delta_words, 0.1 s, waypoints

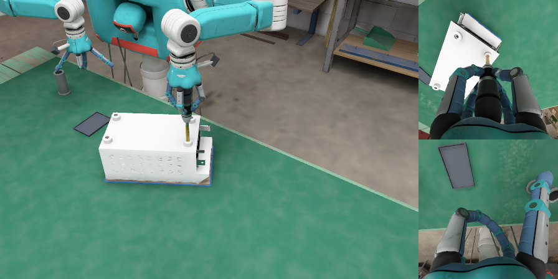R -434 692 1165, 1 100 0, -10 0 100, 0, tips 0 -5 111, 91 0 113, 0 5 110, -94 0 111. L -60 585 798, 1 100 -1, 97 -2 -25, 22, tips 0 17 122, 18 0 122, 0 -18 122, -17 0 122. Base. Camera 848, 0 66 75, 100 0 0

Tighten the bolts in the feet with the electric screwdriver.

R up 1 near 1t500500500i504500497m500499499r500500500 L down 5 tipaway 0 close 15t500474482i463501469m502535474r535501474 B500500500
